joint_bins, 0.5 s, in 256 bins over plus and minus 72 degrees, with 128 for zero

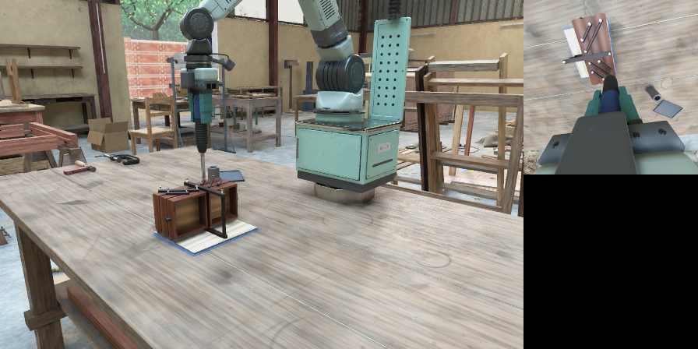R joints -1 28 -19 105 12 49 -26, 450 -143 278, 0 0 -100, 2 -100 0, 31. Camera 1030 668 389, -68 -69 -26, -71 70 -1

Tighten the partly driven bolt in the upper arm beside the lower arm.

128 128 128 128 128 128 128 1
